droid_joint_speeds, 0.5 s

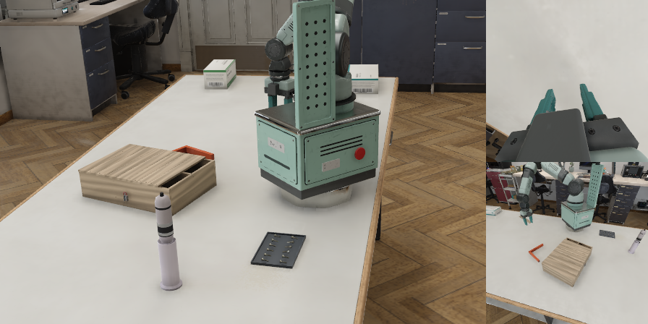R joints 51 58 43 111 -65 39 -76, 423 -168 86, 0 0 -100, 94 35 0, 50. Camera -1368 1002 772, 81 -46 -37, -51 -86 -5

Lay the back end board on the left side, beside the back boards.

[0.34, 0.19, -0.01, -0.41, 0.13, 0.15, -0.62, 0.47]
